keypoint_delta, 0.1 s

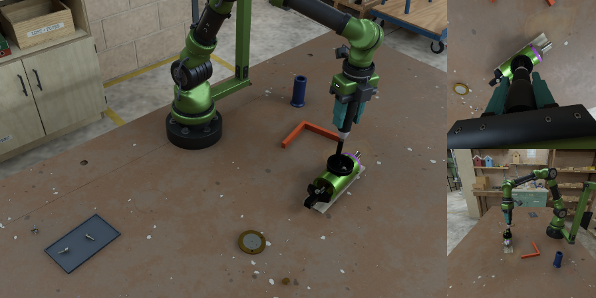R 297 662 876, 0 100 0, 92 0 39, 38. Camera 871, 0 65 76, 100 0 0

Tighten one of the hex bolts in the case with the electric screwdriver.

R500503500509501504491501496
